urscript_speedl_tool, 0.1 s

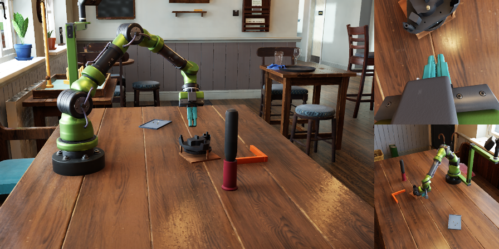R 22 402 1518, 5 89 -45, -100 1 -8, 6. Camera 489, 0 26 97, 100 0 0

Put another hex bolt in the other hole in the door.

speedl(in_tool([0.190, -0.094, 0.062, 0.16, 0.33, -0.24]), a=5)
rq_move(245)
